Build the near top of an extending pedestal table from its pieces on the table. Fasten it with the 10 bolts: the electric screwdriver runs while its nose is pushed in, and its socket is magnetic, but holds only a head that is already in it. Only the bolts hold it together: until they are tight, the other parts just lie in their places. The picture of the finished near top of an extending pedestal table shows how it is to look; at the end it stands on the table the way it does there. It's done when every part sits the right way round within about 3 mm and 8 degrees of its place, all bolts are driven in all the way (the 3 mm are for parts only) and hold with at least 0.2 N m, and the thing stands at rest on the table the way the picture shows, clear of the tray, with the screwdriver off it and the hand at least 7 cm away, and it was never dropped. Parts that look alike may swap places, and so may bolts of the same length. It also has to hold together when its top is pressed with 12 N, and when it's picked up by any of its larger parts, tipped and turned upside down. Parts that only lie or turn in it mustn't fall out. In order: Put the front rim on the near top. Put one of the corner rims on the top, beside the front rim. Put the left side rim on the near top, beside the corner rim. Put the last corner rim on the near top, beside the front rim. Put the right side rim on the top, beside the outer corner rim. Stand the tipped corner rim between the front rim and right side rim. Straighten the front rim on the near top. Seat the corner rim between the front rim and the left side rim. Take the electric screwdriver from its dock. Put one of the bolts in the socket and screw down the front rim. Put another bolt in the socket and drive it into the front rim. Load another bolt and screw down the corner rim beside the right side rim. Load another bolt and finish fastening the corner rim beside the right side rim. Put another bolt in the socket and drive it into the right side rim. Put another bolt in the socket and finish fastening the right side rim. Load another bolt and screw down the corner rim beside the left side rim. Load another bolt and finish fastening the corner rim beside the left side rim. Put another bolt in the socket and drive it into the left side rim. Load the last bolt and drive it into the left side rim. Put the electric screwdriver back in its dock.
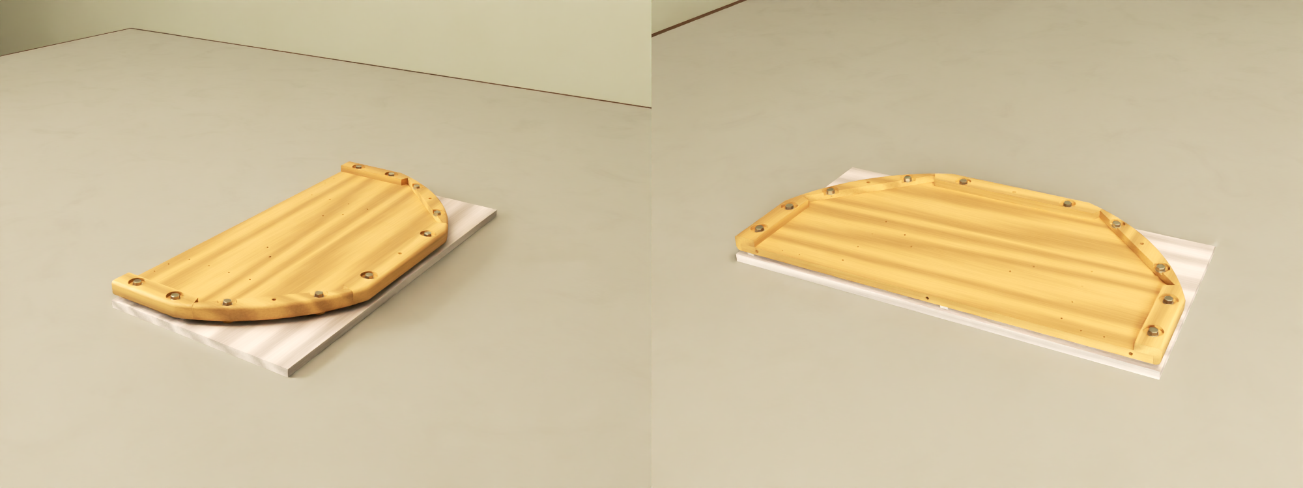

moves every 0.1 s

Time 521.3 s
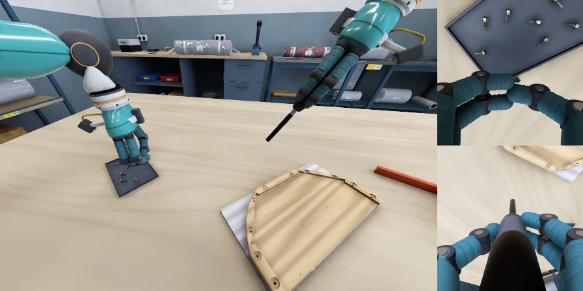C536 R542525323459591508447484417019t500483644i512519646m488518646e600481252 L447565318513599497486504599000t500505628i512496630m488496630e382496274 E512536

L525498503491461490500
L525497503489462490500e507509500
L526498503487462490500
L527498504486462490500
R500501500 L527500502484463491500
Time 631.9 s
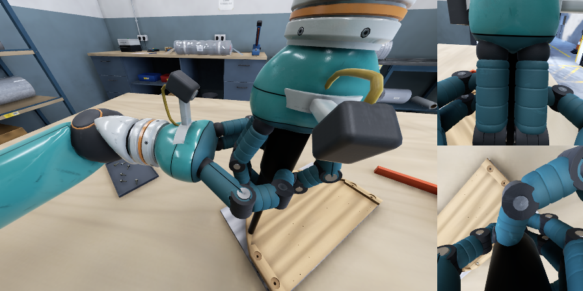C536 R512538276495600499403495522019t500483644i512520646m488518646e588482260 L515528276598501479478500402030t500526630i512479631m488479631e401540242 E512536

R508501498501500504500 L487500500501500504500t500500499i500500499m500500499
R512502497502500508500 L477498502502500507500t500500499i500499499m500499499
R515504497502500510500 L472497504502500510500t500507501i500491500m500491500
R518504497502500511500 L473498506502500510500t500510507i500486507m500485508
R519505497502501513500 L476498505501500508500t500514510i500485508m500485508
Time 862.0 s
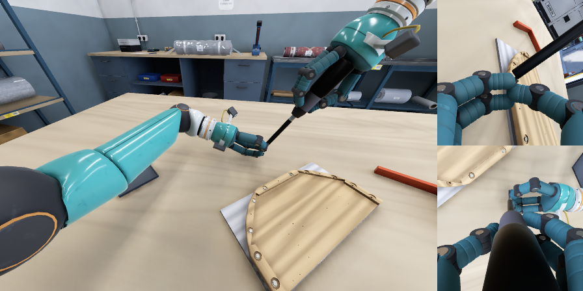C536 R543528322453588504412452509018t500483644i512521646m488515646e602470252 L526560322593531482512426434000t500505629i512496631m488497630e446533263 E512536

R500500500495510501500
R500501500506489499500
R500500501513475499500
R499500501516467498500 Lm500502499
R499500500518464498500
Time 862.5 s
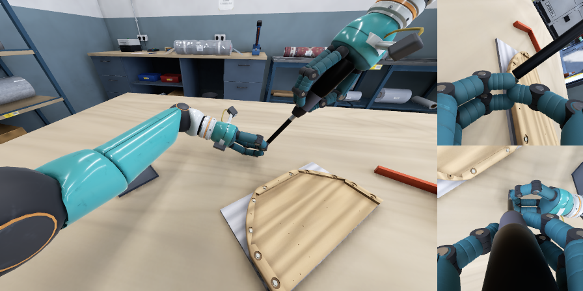C536 R543528322453588503413454485018t500483644i512521646m488515646e601471253 L527560322593532482512426434000t500505629i512496631m488497630e446533263 E512536

R498500500519464499500m500484493e497503502
R498500500518463498500
R498499501518463498500i500470486
R499501500516468499500
R499501500512476499500
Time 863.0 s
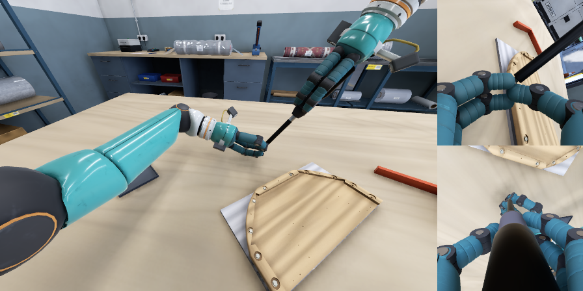C536 R542528322454589501445472421017t500483644i512521646m488515646e600474253 L526560322593531482512426434000t500505629i512496631m488497630e446533263 E512536

R499500500504493499500 Li500503498
R499501500494512500500 Lt500497498
R500501500488524501500e502496500 Li500504498m500503499
R500501500485530502500 Lt500497498
R500501499484533502500 Lt500496497i500505497m500504498
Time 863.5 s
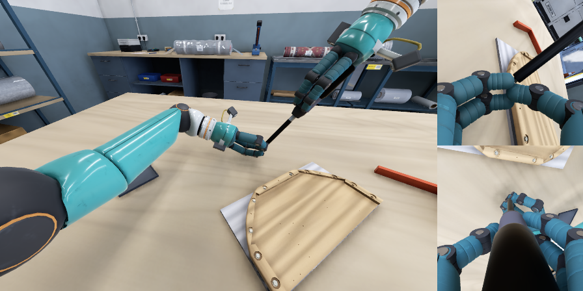C536 R542528322454589501434466433017t500483644i512521646m488515646e600473253 L526560322593531482512426434000t500505629i512495631m488497630e445533263 E512536

R500500499483534501500e502494498 L501498500500500500500i500506497
R500501499484531501500 Lt500495497m500504497
R499501500486527501500 Li500507496m500505497
R499502499491518501500
R499501500 Lt500495496i500508495
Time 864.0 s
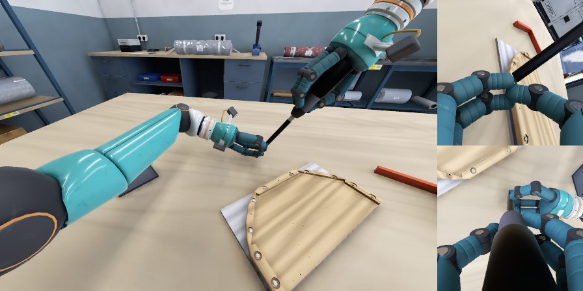C536 R542528322452588503412453493017t500483644i512521646m488515646e601471252 L526560322593531482512426434000t500504629i512495631m488498630e446533263 E512536

hold
hold
Lt500495497
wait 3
Lm500505497
R500499500
R502496500
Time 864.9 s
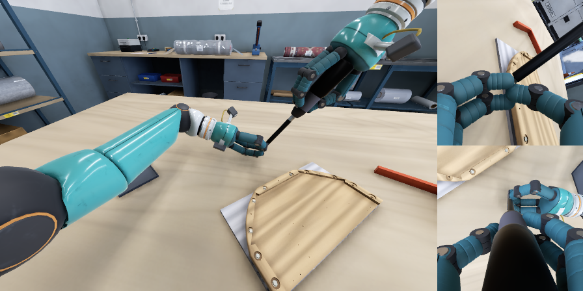C536 R543528322452588503412453494017t500483644i512521646m488515646e602471252 L527560322593531482512426434000t500504629i512496631m488498630e446533263 E512536

R504494500501498500500
R505494500504493499500
R506496500508486499500 Lt500497498i500505497m500503498
R506498499514476499500e504500497 Lt500499499i500504498m500501499
R508500499517470498500t500528485
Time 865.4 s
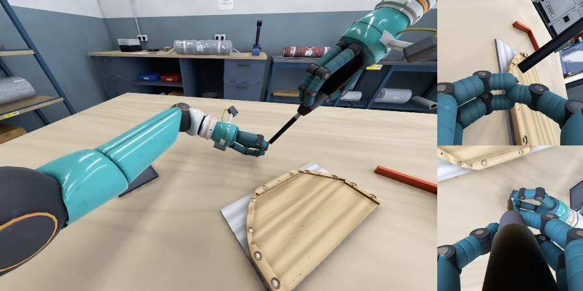C536 R546526322453588504418458462017t500483644i512521646m488515646e603471251 L527560322593531482512426434000t500505629i512497630m488498630e446533263 E512536

R508500499518467497500
R507501500517469498500 Lt500497498i500502498m500502499
R505501499514474498500
R504501499511481498500
R502500499507488499500e502498498 Li500503499
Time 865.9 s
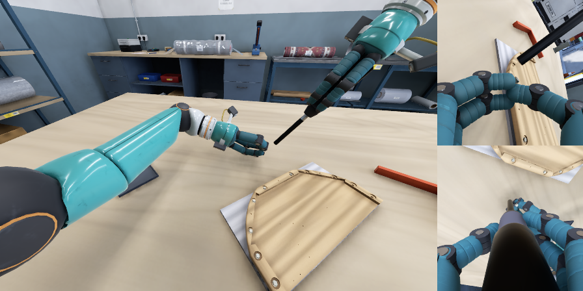C536 R549527321454589505445477420017t500483644i512521646m488515646e604473250 L527560322593531482512426434000t500505629i512496630m488498630e446533263 E512536

R502500500504493499500 Lt500498499
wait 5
Rm500485494
hold
hold
hold
hold
R499498500
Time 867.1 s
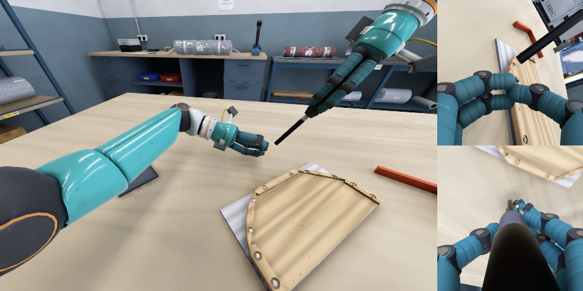C536 R549527321455589505449479417017t500483644i512521646m488515646e605473249 L527560322593531482512426434000t500505629i512497631m488498630e446533263 E512536

R496497501
R491496501499499499500
R487496502499499498500
R486495503499500497500
R490496502499500498500
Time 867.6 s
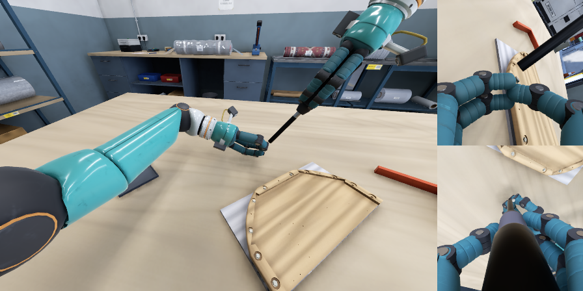C536 R544526322457590504449479417017t500483644i512521646m488515646e601471253 L527560322593531482512426434000t500505629i512497631m488498630e446533263 E512536

R494497501499500499500
hold
Ri500470485
R500499500
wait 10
R500500499
R500501498
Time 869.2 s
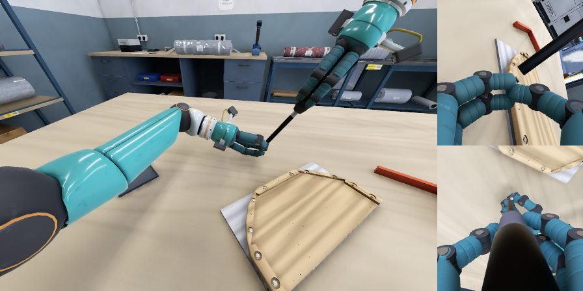C536 R542525322458591503448479417017t500483644i512521646m488515646e600471254 L527560322593531482512426434000t500505629i512497631m488498630e446533263 E512536

R501501497499499500500
R501501497
R500502499
R499502500
R499501500
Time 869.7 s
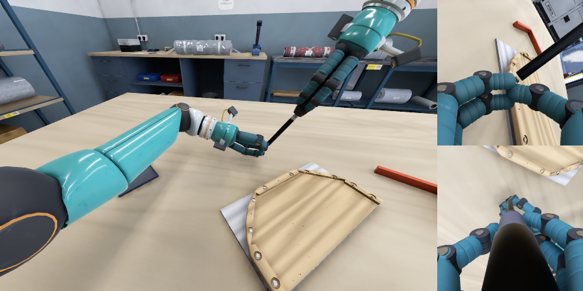C536 R542527322458591502449478417017t500483644i512521646m488515646e600472253 L527560322593531482512426434000t500505629i512497631m488498630e446533263 E512536

R499501500
R499501500498504500500
R500500500495510500500
R501499500491518501500
R501500500487527502500e501496500
